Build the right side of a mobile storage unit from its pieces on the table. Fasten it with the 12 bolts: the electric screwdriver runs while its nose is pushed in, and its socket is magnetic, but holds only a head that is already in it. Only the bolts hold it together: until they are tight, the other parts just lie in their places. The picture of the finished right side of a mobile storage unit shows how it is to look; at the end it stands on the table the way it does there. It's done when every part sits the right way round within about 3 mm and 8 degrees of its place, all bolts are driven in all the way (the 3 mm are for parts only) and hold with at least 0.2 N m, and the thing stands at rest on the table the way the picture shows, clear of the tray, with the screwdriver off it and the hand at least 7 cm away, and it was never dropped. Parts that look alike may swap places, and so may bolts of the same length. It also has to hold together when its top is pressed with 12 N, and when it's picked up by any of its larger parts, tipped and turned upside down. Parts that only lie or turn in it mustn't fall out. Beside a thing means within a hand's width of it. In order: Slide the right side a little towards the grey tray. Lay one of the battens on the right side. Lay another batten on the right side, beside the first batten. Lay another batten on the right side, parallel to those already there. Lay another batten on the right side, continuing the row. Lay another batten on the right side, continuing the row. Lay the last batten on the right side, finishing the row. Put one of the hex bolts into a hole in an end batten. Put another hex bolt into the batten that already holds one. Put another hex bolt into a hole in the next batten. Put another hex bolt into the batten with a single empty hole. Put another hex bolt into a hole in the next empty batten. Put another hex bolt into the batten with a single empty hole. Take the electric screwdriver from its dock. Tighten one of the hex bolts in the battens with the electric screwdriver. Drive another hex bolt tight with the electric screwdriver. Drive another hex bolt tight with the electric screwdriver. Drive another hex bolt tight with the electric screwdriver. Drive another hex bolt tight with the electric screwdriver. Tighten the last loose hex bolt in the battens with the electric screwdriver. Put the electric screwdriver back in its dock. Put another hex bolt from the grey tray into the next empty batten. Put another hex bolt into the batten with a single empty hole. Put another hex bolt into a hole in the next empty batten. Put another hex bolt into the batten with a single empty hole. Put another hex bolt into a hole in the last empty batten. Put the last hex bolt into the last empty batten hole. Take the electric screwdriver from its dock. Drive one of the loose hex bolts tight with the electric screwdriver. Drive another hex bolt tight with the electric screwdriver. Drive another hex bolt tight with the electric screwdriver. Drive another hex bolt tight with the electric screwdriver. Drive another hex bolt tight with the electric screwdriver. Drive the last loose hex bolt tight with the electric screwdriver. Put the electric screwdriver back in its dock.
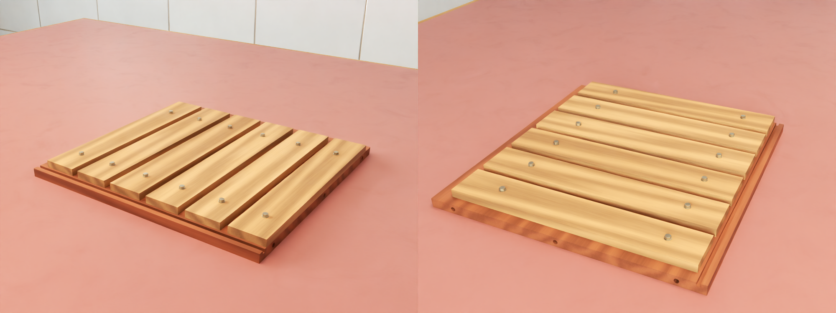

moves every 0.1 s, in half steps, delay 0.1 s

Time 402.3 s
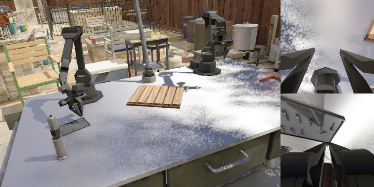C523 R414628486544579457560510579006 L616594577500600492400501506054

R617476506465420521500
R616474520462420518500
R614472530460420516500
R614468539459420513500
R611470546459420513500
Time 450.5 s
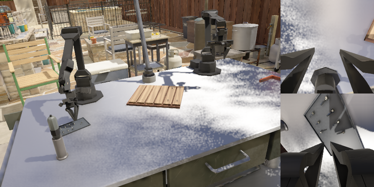C523 R406630479524587457502544590013 L616594577500600492400501506054

R501472490477422551500
R501474490477424551500
R503474492479422552500
R503474492479422552500
R504478495482422551500
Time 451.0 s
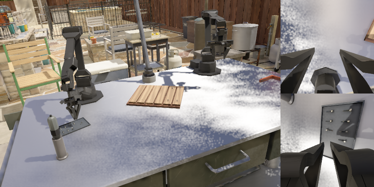C523 R407629480516589458442543570013 L616594577500600492400501506054

R505482498482422551500
R506484502484422550500
R505486504486420550500
R505486504488420551500
R505486504488422551500
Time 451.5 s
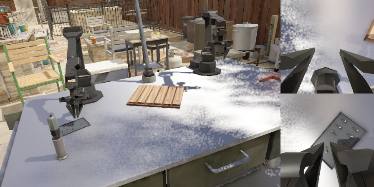C523 R407628482507590457403517518013 L616594577500600492400501506054

R506486502489422549500
R506486502489420549500
R504488499489420549500
R504488499489422549500
R504488499491422550500
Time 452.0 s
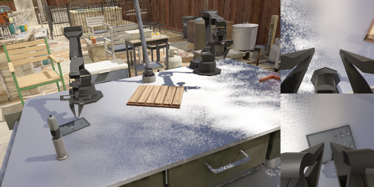C523 R408628483501590456406486470013 L616594577500600492400501506054

R506488502493422550500
R506488502493420550500
R506488502493420550500
R506490502494420551500
R506492502494422551500
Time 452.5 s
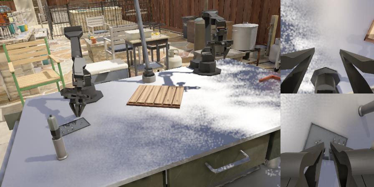C523 R408628484495588452450456425013 L616594577500600492400501506054

R508492503496422552500
R508492503496422552500
R508492503496422552500
R506494502497422550500
R506494502499422551500
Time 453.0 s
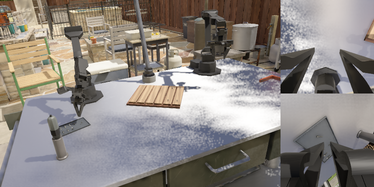C523 R409628485491585448512449415013 L616594577500600492400501506054

R506494502498422552500
R507494505498422552500
R509494505498422552500
R508494503498424552500
R508496503500424553500
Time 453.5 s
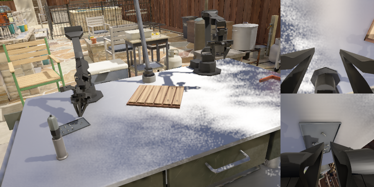C523 R409629486489582444569466436013 L616594577500600492400501506054

R508500503500430549500
R508508503502438543500
R506514502502456530500
R504520501501472520500
R504518501500484511500
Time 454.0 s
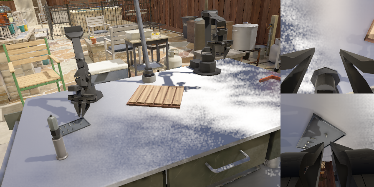C523 R410631487489580441595492471013 L616594577500600492400501506054

R504514501
hold
hold
hold
hold
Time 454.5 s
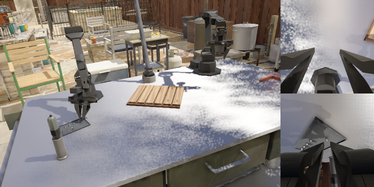C523 R410633487489580441597495475013 L616594577500600492400501506054

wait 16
R503500499
R499500497
R498502495498496499500
R496504492498492499500
R493508491497490501500
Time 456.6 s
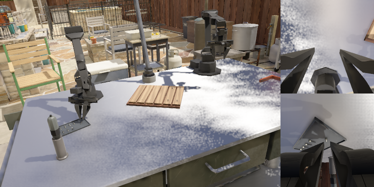C523 R410633487490580440597495477013 L616594577500600492400501506054

R491512490497488501500
R492512493499488502500
R492514497
R494512498502492501500
R496510499500496500500
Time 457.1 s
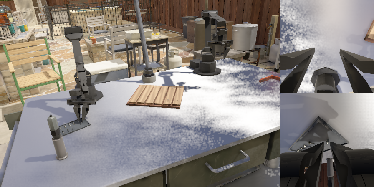C523 R409636485494579439598495483013 L616594577500600492400501506054

R496508499
hold
hold
R496500501
hold
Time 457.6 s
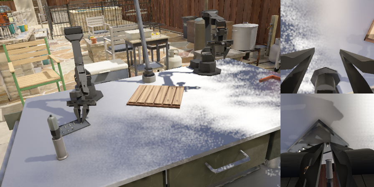C523 R409637485495579439599495485013 L616594577500600492400501506054

hold
hold
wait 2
R496498501500502500487
hold
hold
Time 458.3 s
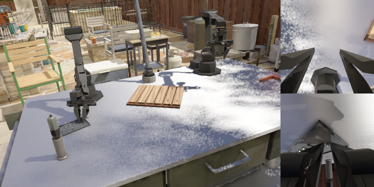C523 R409637485495579439599495485012 L616594577500600492400501506054

hold
R501498498
R504492495498498499500
R507482487496498501500
R507474486494498500500
R508466484
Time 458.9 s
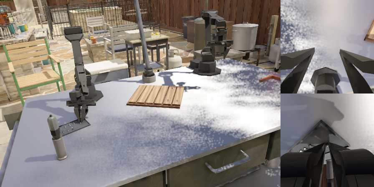C523 R408637485494580440599495485006 L616594577500600492400501506054

R509458482
R510456484493500495500
R509454486
R509456486
R507460486
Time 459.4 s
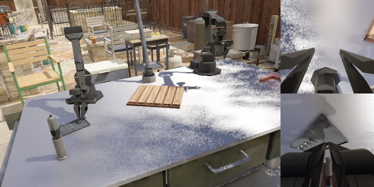C523 R409634485495580440599497486006 L616594577500600492400501506054

R507466486493502495500
hold
hold
R505478487
hold
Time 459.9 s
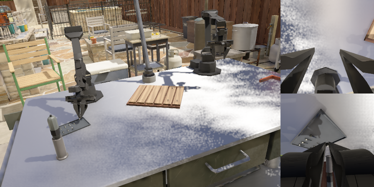C523 R409631485495580440599495485006 L616594577500600492400501506054

hold
hold
hold
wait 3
R512480485494500498500
R521480484495500496500
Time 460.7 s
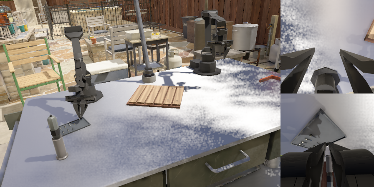C523 R409631485495580440599494485006 L616594577500600492400501506054

R547476483496502488500
R576474485497502480500
R605472493498504470500
R626470505500504464500
R637472521505504462500
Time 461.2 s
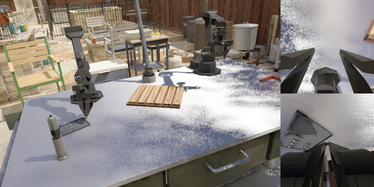C523 R420628485503580440597484483006 L616594577500600492400501506054

R640470535508502460500
R639470550512502460500
R639468558514502460500
R637466564516502461500
R634468571520502461500
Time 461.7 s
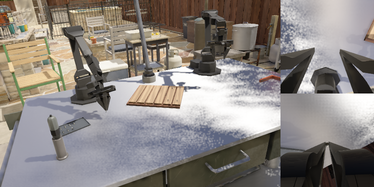C523 R445626495521583448591464479006 L616594577500600492400501506054

R631470574524502462500
R630474576527502465500
R629476580530502468500
R627478586534504470500
R627476590538506471500
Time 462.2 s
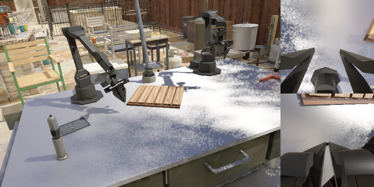C523 R469624511538585464581451469006 L616594577500600492400501506054

R625474591540508472500
R624476593544510473500
R621478596547512476500
R618480597550514478500
R615482601554516479500
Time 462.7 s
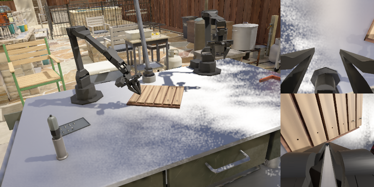C523 R491623530549586487571451450006 L616594577500600492400501506054

R614480602558518480500
R612480604559518483500
R613478606561520484500
R613478606565522485500
R612480604564522487500
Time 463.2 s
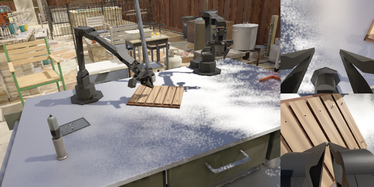C523 R510622550557581513560470426006 L616594577500600492400501506054

R607484598564522489500
R592492582552518491500
R572500560539514493500
R547508536524508494500
R526514518512506496500
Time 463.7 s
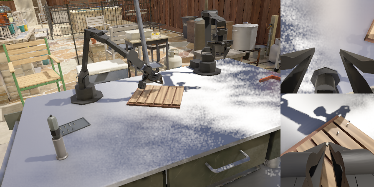C523 R525624566562571533549497413006 L616594577500600492400501506054

R514510507
R509502503
hold
hold
hold
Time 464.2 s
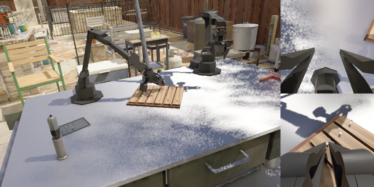C523 R528628568564569534547501412006 L616594577500600492400501506054

hold
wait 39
R504492501
R504496501
R502500501
R500502500
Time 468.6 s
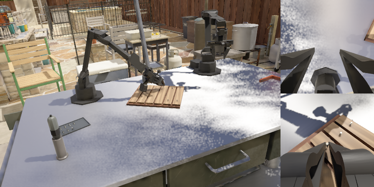C523 R528628568564569535547501412006 L616594577500600492400501506054

R500502500
R503500499
R507494498
R511490498499500496500
hold
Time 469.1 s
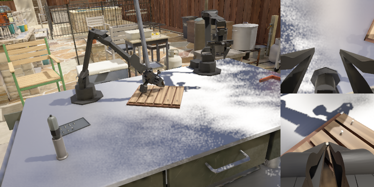C523 R528630568564569535547501412006 L616594577500600492400501506054

R513488498500500494500
hold
R513488498
hold
hold
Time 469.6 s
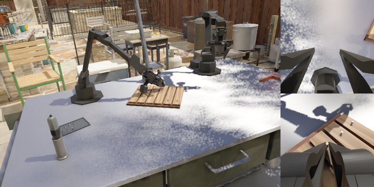C523 R528630568564568535547501412006 L616594577500600492400501506054

R511488498
hold
R511488498
hold
hold
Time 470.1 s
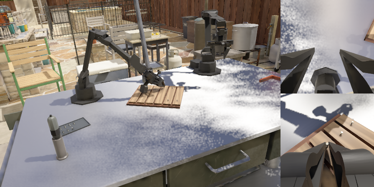C523 R528630568564568535547501412006 L616594577500600492400501506054

hold
hold
hold
hold
hold
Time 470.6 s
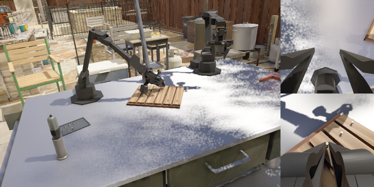C523 R528630568564568535547501412006 L616594577500600492400501506054

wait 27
R510482497
R511470498500500494500
R510464497
R503468497499502496500
R499474497499502497500
